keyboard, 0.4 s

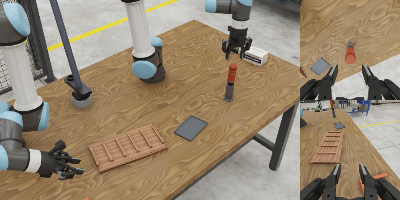R -291 981 845, 74 57 35, 42 1 -91, 46. L 373 880 1409, -1 100 -2, 98 1 18, 59. Camera 1140, -2 63 78, 100 2 0

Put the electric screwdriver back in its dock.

esc
